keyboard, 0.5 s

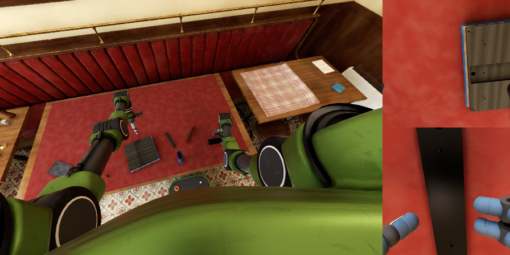R 240 976 380, 0 100 3, -18 -3 98, 52, tips 0 -35 132, 12 34 133, -12 34 133. L -405 841 443, 0 100 0, 23 0 -97, 126, tips 0 75 145, 12 -74 147, -12 -74 147. Base. Camera 1781, 0 90 44, 100 0 0

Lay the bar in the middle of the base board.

R> d6 f33 w2
